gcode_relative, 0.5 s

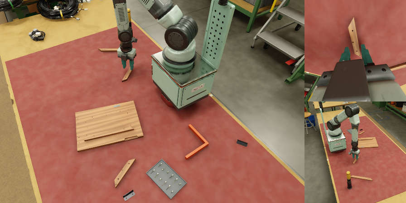R 150 -308 818, 1 0 -100, 66 -76 1, 36. Camera 552 655 1690, -33 -57 -76, -86 51 -1

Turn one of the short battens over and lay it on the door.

G91 G1 X4.3 Y4.9 Z-32.2 A0.1 B0.0 C0.0 S33.9
